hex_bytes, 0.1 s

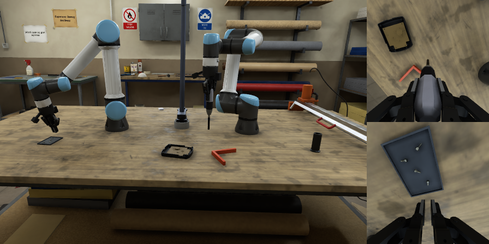R -737 440 1358, 11 97 22, -91 1 42, 11. L 134 223 1239, 1 100 0, 49 -1 87, 32. Camera 1260, 0 28 96, 100 -1 0

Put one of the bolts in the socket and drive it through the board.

801800800800800800E078FE7698038037FB8DEBEA
